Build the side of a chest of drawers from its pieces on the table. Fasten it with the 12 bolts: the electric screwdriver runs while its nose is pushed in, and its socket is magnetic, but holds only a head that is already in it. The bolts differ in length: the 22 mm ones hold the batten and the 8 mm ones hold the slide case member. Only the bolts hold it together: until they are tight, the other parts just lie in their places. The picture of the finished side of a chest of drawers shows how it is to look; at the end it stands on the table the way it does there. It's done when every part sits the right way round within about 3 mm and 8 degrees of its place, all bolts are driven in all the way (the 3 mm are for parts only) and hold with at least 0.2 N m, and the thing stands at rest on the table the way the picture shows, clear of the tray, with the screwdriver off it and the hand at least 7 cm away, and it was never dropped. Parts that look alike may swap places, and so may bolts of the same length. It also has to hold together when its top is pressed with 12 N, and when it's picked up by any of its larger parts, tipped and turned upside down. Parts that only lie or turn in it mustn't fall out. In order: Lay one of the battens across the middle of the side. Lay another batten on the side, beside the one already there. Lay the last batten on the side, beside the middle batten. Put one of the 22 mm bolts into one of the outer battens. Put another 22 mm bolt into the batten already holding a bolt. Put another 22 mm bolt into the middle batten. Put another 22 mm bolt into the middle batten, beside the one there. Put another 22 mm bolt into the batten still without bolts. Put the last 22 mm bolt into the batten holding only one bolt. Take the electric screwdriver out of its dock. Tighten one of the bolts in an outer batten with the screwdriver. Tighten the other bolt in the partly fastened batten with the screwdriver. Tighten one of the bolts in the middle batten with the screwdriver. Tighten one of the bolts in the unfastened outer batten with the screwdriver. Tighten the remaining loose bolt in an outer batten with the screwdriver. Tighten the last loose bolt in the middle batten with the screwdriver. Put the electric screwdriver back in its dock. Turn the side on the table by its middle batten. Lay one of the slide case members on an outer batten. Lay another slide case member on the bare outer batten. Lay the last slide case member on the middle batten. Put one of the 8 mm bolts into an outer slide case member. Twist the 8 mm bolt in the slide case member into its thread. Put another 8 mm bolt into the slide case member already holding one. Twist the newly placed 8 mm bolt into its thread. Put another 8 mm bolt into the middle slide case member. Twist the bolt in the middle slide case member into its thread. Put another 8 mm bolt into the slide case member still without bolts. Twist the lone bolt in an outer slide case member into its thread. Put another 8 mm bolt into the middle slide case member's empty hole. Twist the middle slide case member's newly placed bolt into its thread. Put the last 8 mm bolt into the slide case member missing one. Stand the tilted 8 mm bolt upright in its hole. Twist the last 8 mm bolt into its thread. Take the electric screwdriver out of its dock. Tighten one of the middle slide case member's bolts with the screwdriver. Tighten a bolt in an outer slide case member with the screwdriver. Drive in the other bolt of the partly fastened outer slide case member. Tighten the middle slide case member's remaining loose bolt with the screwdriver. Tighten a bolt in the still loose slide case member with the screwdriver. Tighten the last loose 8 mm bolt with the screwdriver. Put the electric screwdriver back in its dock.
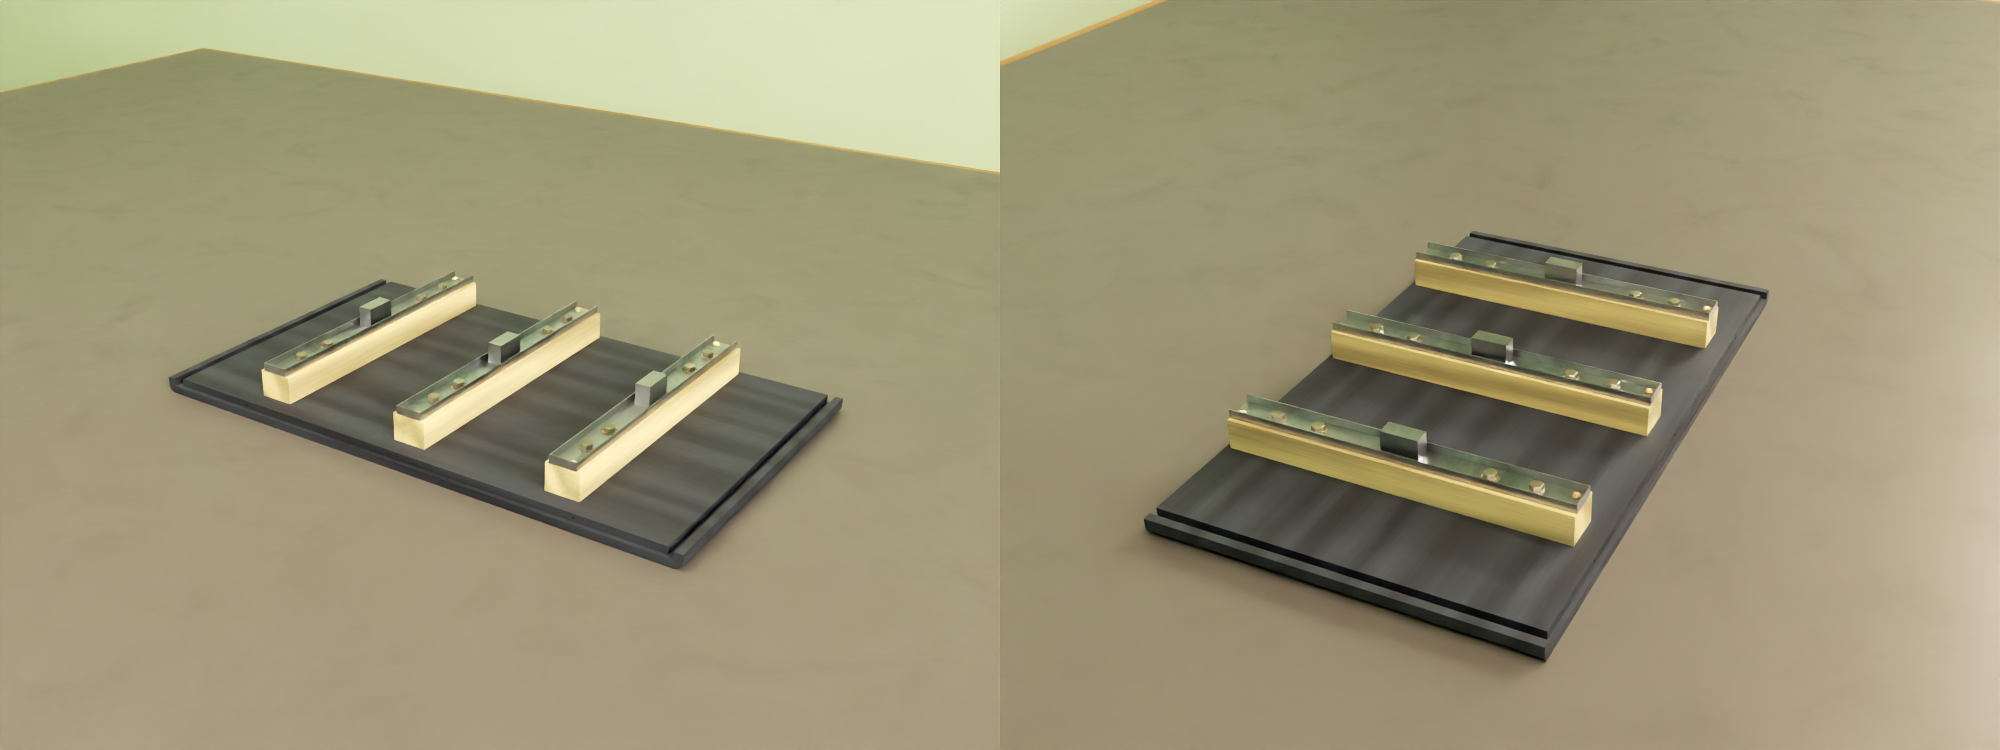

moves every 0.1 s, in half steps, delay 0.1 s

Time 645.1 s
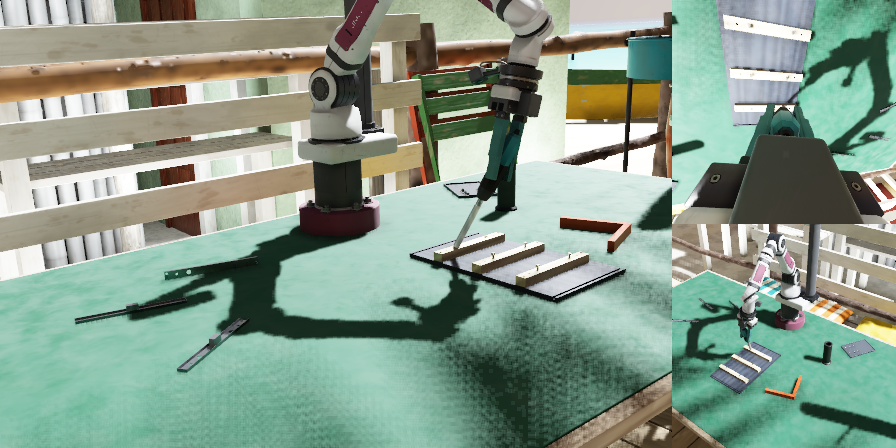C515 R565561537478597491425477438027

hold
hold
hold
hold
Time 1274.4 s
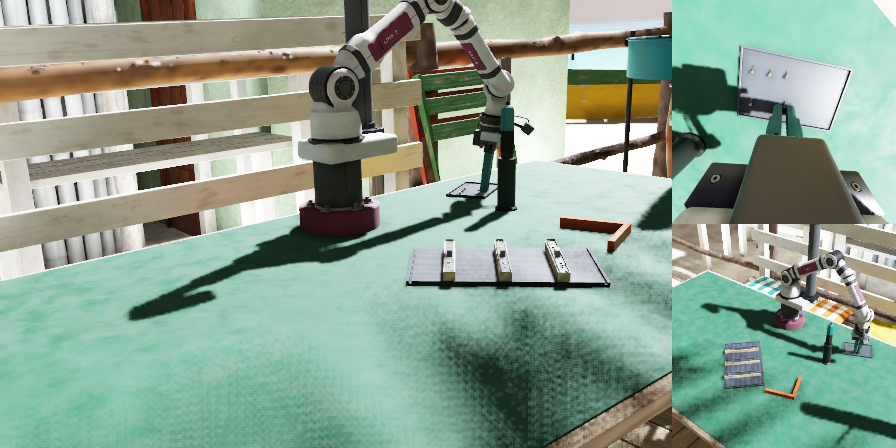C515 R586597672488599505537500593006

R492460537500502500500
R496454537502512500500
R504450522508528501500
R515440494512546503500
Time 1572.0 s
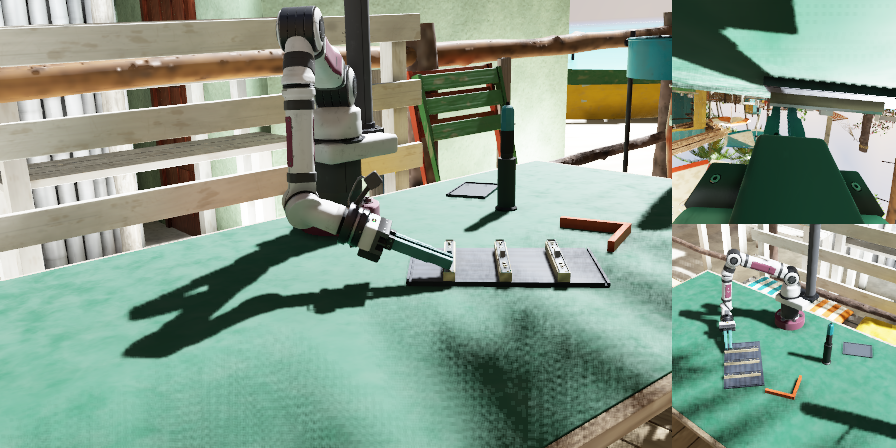C515 R543590519592538488514500599010

hold
hold
hold
hold
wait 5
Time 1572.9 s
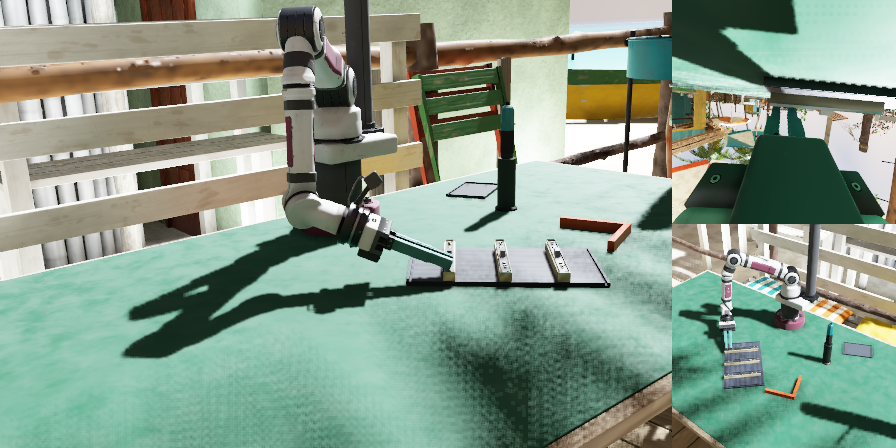C515 R543590519592538488514500599010

hold
hold
hold
hold
hold
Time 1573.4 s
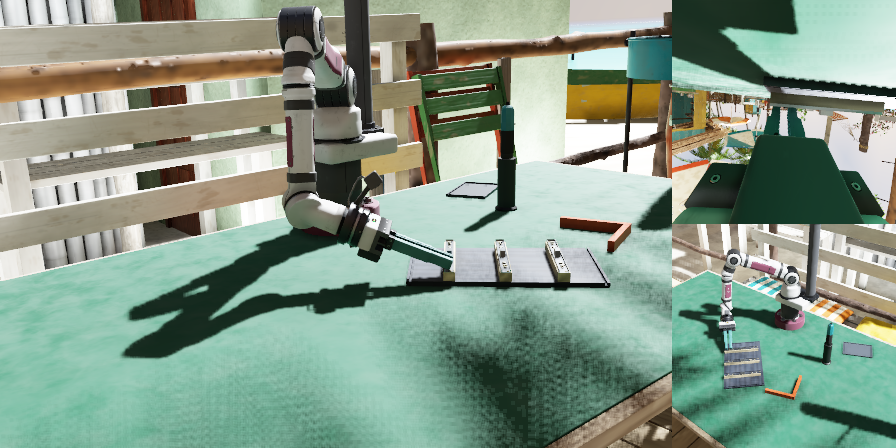C515 R543590519592538488514500599010

hold
hold
hold
hold
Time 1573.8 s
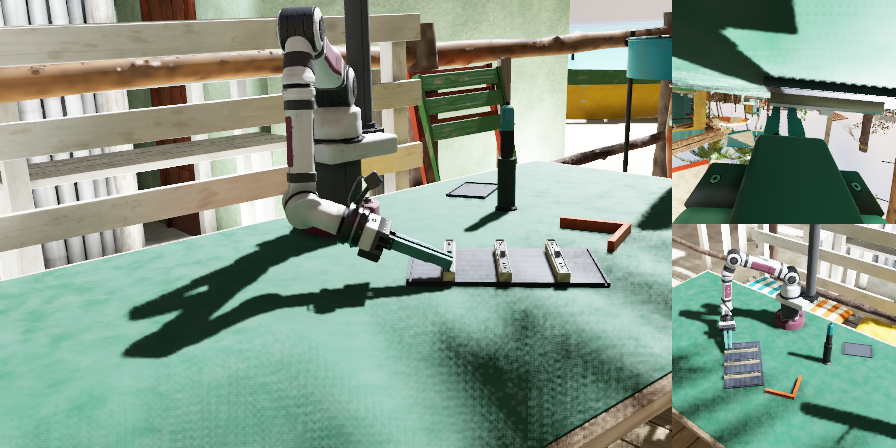C515 R543590519592538488514500599010

hold
hold
hold
hold
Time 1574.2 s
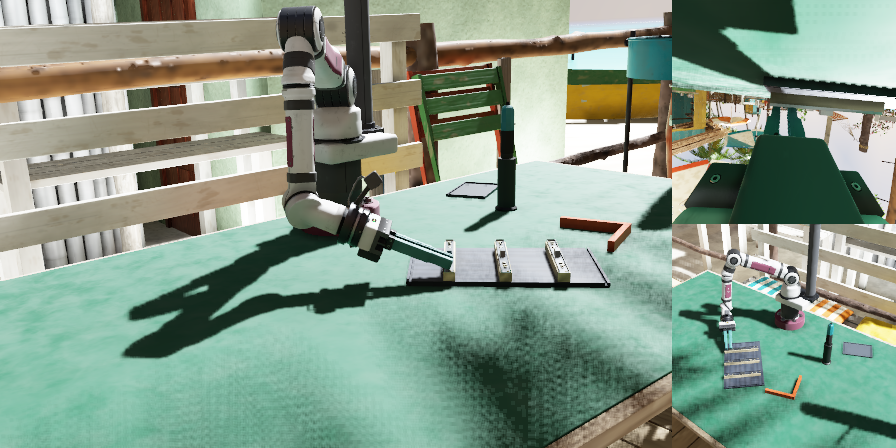C515 R543590519592538488514500599010

hold
hold
hold
hold
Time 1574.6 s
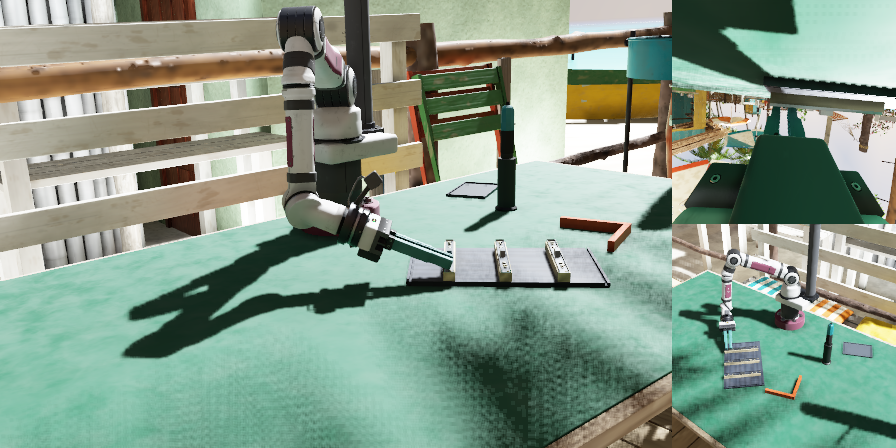C515 R543590519592538488514500599010

hold
hold
hold
hold
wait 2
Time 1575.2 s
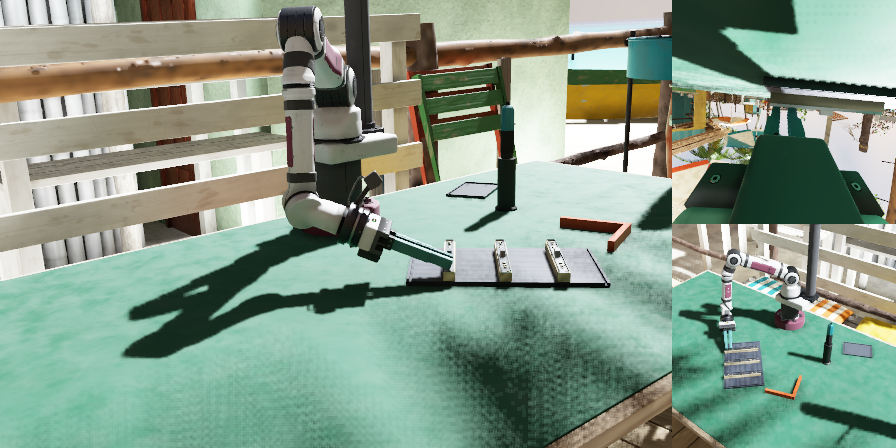C515 R543590519592538488514500599010

hold
hold
hold
hold
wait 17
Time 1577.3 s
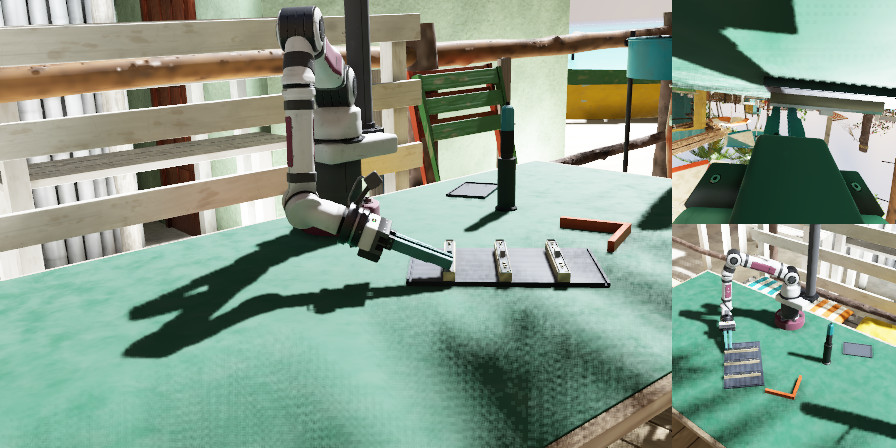C515 R543590519592538488514500599010

hold
hold
hold
hold
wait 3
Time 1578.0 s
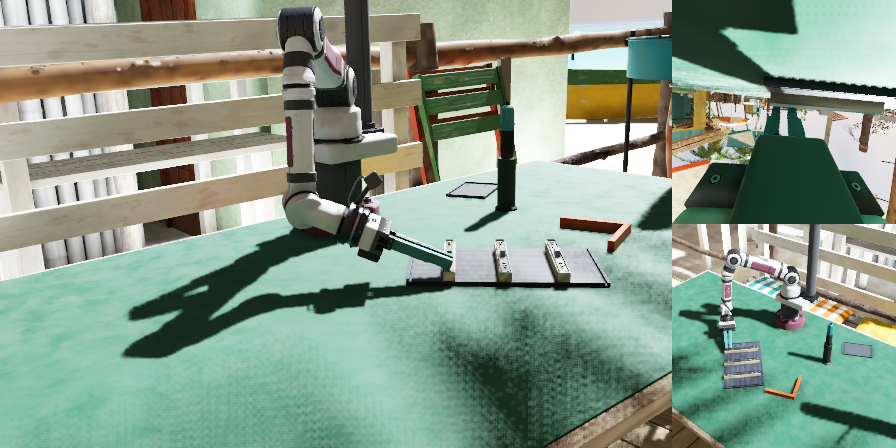C515 R543590519592538488514500599010

hold
hold
hold
hold
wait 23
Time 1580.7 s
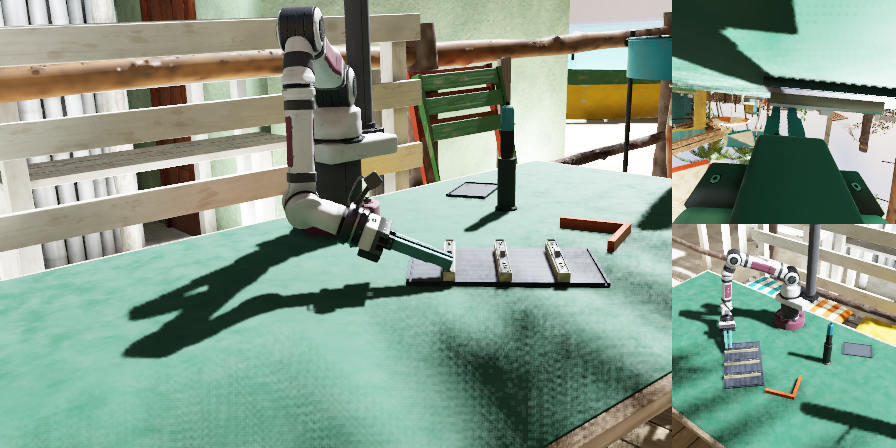C515 R543590519592538488514500599010

hold
hold
hold
hold
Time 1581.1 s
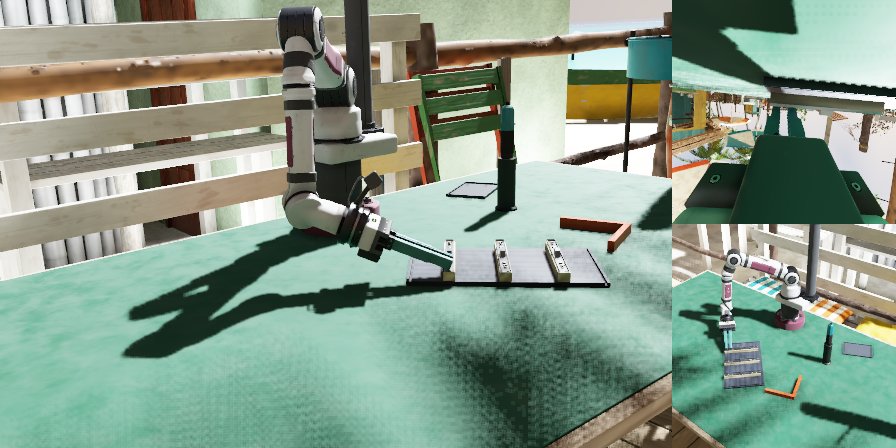C515 R543590519592538488514500599010

hold
hold
hold
hold
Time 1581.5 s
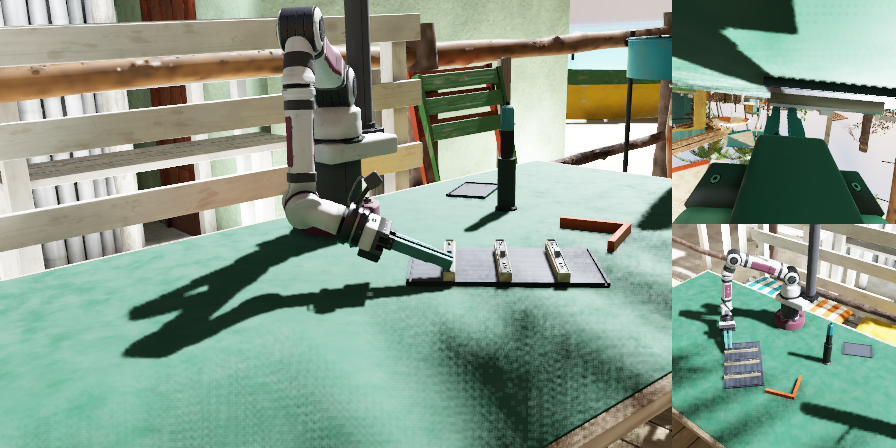C515 R543590519592538488514500599010

hold
hold
hold
hold
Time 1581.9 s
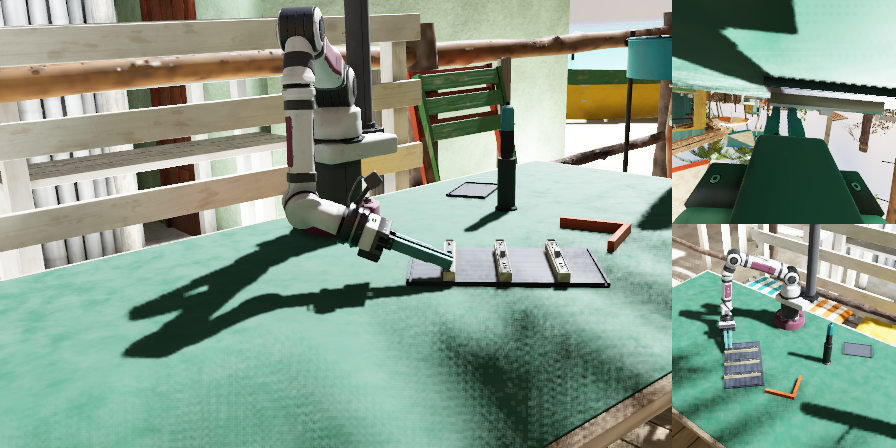C515 R543590519592538488514500599010

hold
hold
hold
hold
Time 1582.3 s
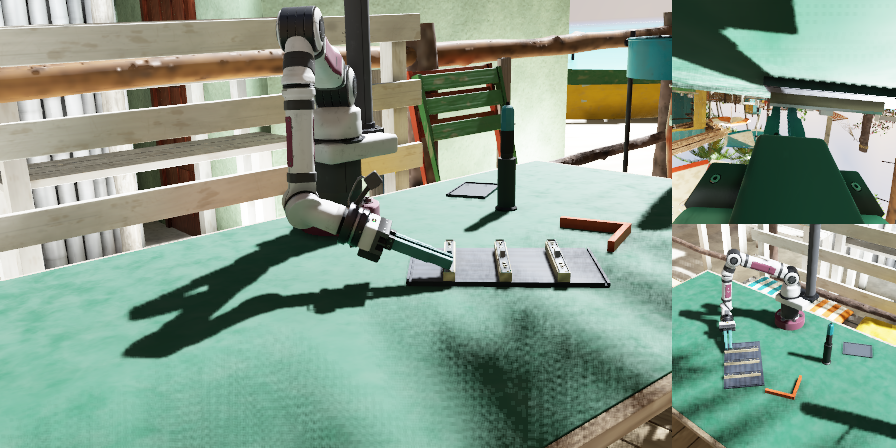C515 R543590519592538488514500599010

hold
hold
hold
hold
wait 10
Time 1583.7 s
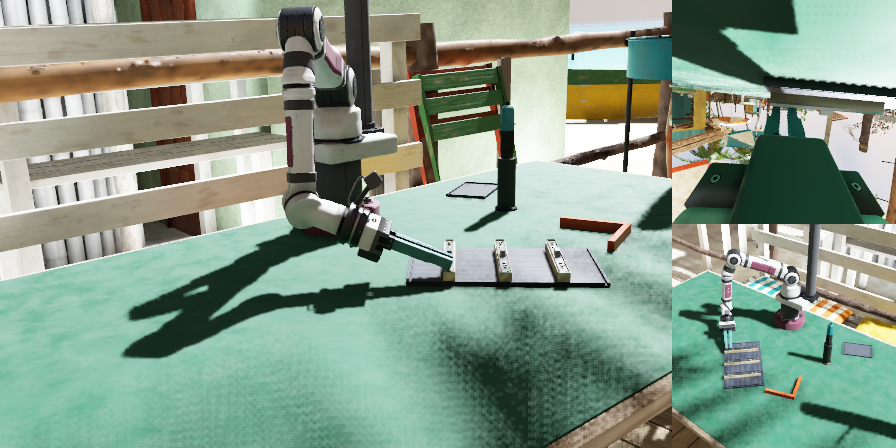C515 R543590519592538488514500599010

hold
hold
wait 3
R500500500500500502500
R500500500500500504500
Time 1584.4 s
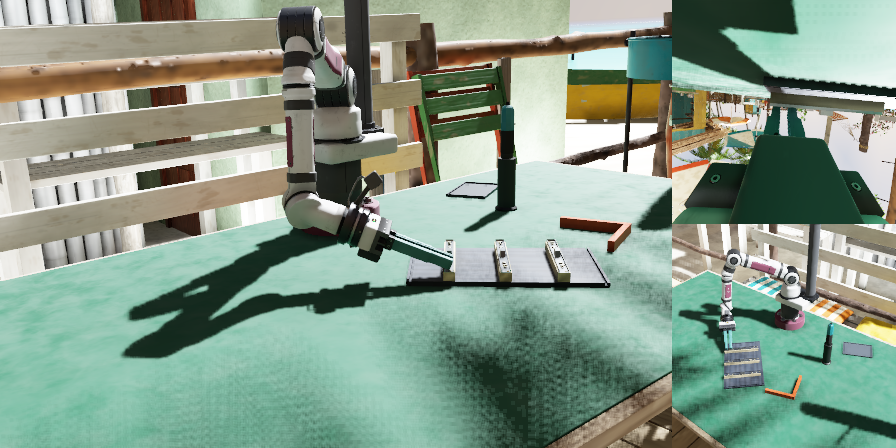C515 R543590519592538488514500599010

R498500500501500506500
R498500500501500508500
R500500500501500508500
R500500500503500508500
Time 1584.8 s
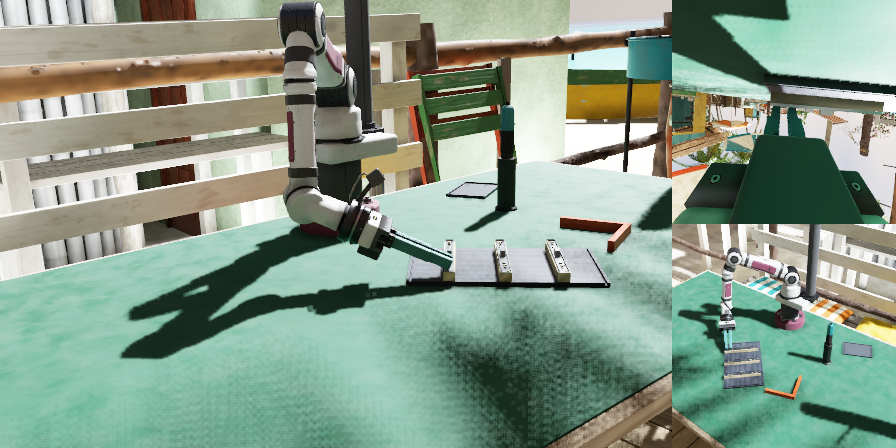C515 R543590519590542488514500599010

R500500500503500508500
R500500500501500506500
hold
hold
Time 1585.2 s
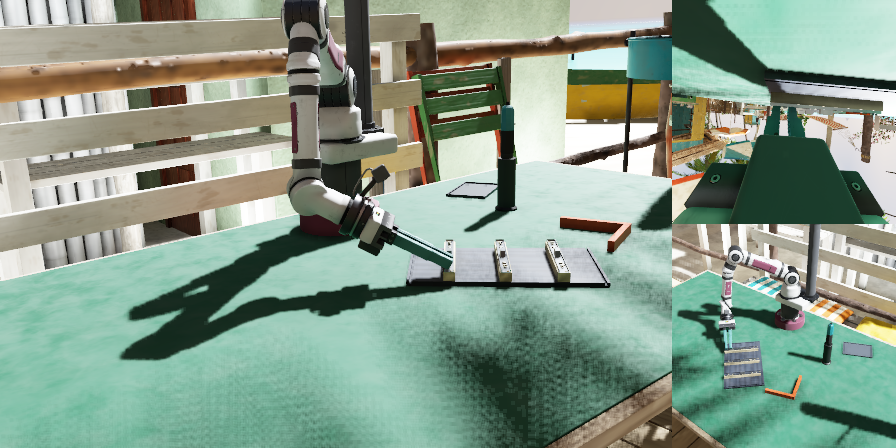C515 R543590519588547488514499599010

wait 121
R500500500500500502497
hold
R500500500500500500500
R500500500500500500508
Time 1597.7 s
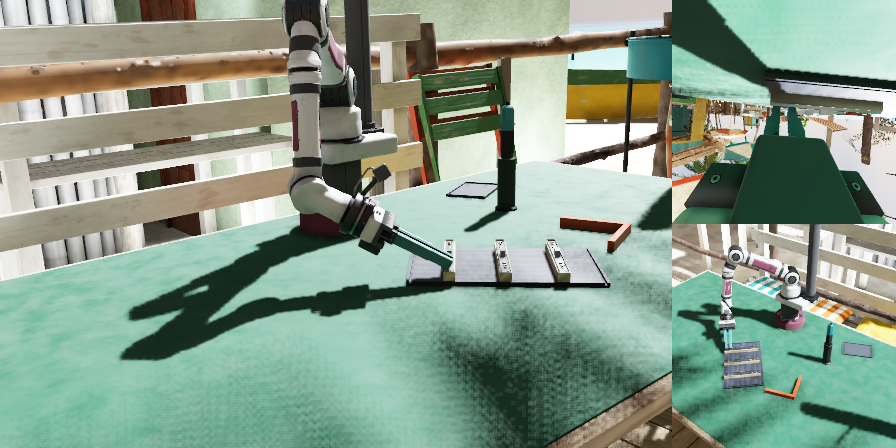C515 R543590519587548488514500599010

R500500500500500500497
R500500500500500500497
hold
hold
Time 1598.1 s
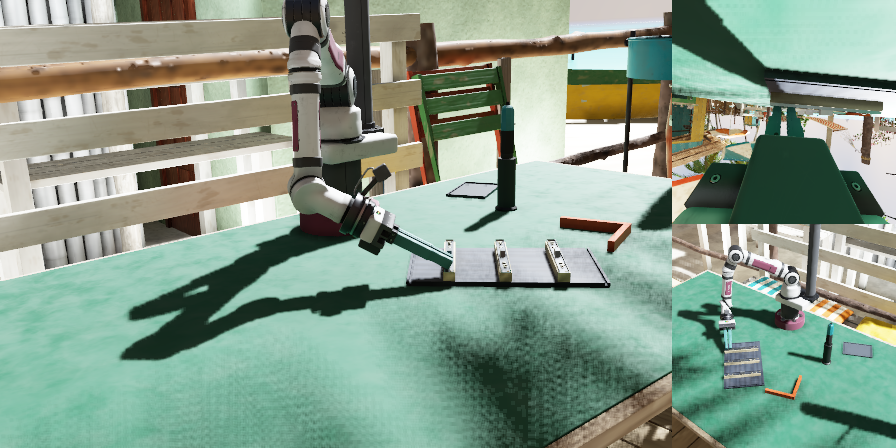C515 R543590519587547488514500599008

hold
hold
R500500500500500500508
hold
hold
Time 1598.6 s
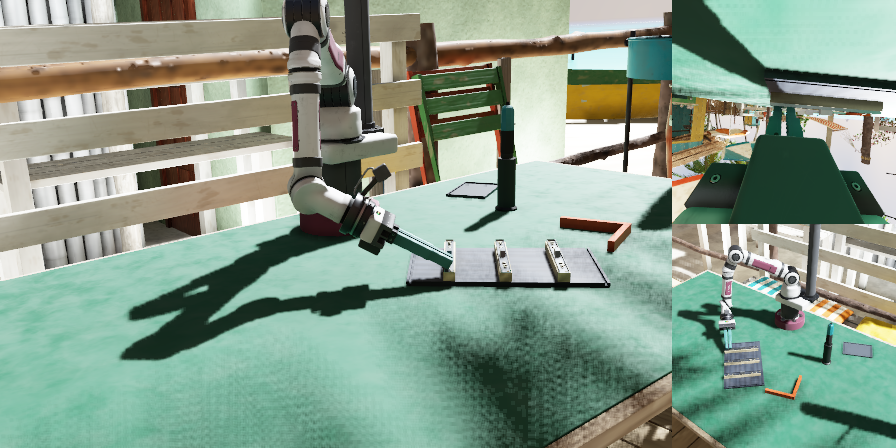C515 R543590519587547488514500599006

hold
hold
hold
hold
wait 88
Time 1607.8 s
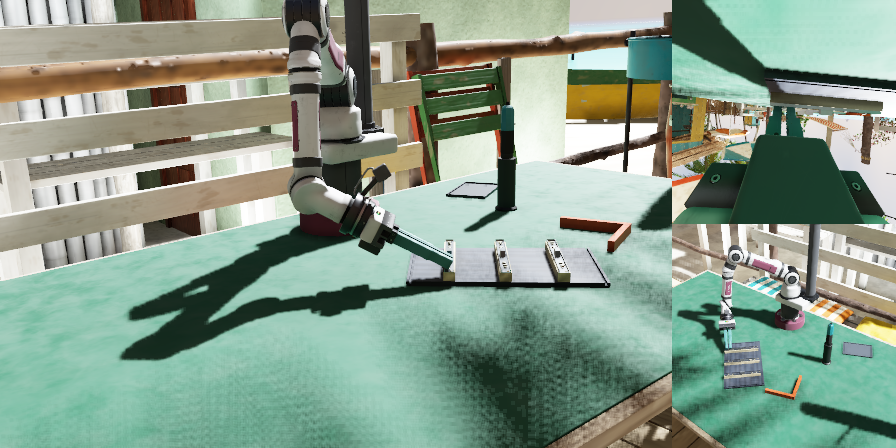C515 R543590519587547488514500599007

hold
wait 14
R500500500500500502500
R500498500500500504500
R502498500501500510500
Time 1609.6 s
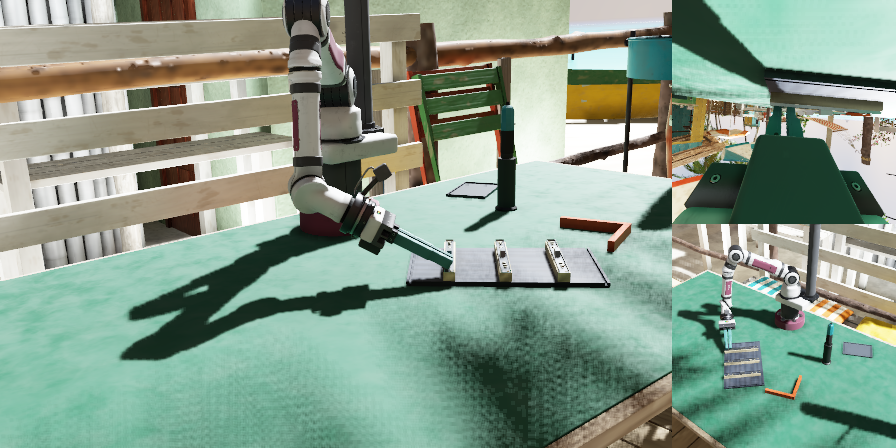C515 R543590519587548488514500599007

R502498500503500514500
R502500500504500516500
R500500498504500518500
R500498498502500516500
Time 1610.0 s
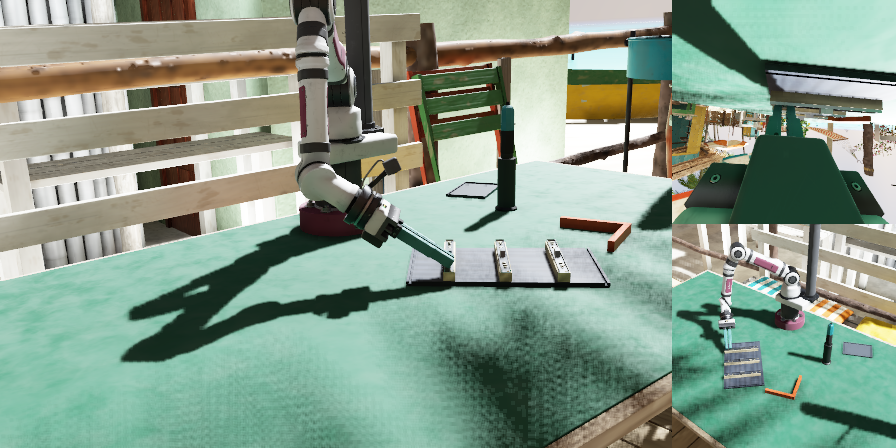C515 R544590519581557489514499599007

R500498500501500512500
R500500500501500508500
hold
hold
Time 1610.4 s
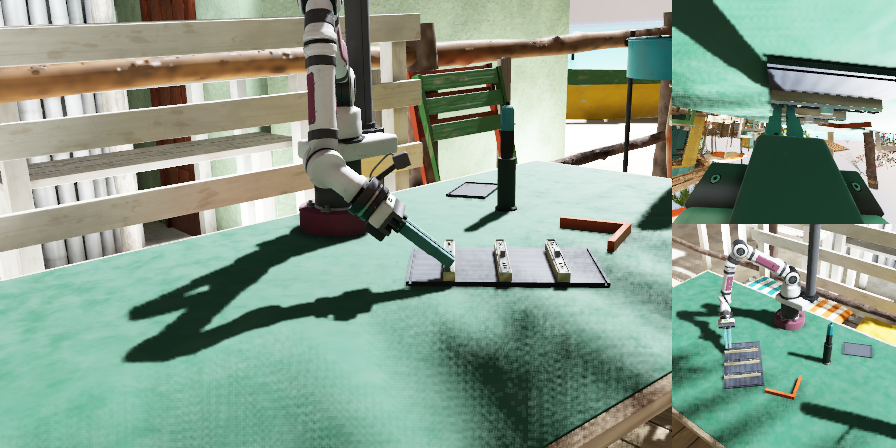C515 R544590518576564490514499599007

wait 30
R500500500500500502500
R500500500503500506500
R500500500503500510500
R502502500503500514500
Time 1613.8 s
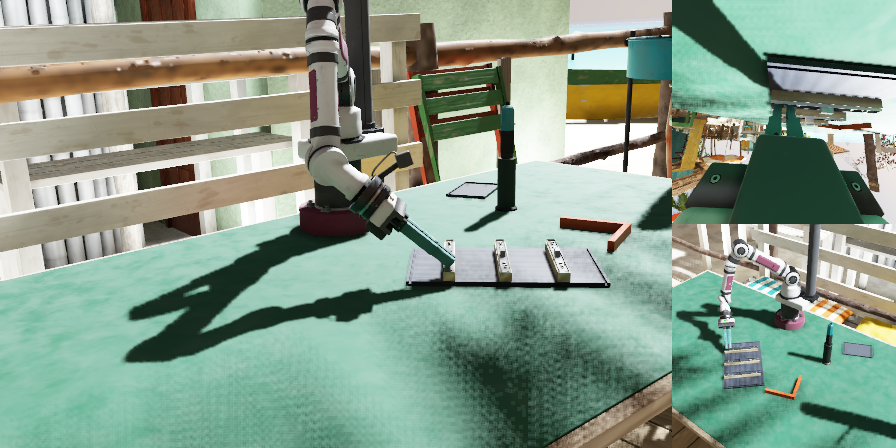C515 R544590518575566490514499599007

R502502500504500516500
R500500500504500516500
R500500500503500514500
R500500500503500510500
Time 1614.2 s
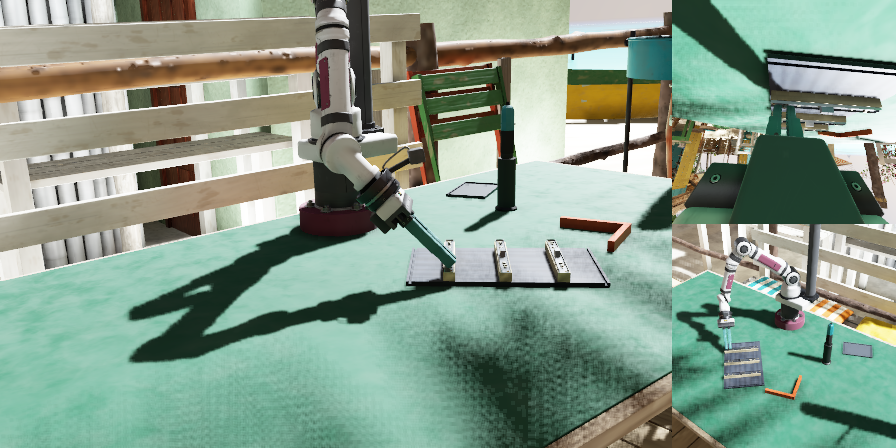C515 R544590518568573492514498599007

R500500500501500506500
R500500500
hold
hold
